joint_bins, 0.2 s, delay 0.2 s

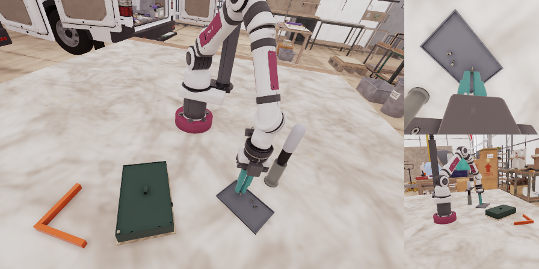R joints -38 41 105 -17 37 26, 331 237 795, 6 -4 -100, 15 -99 5, 6. Camera 697 155 1258, -78 -12 -62, -23 97 10

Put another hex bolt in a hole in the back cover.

128 134 112 104 157 87 0
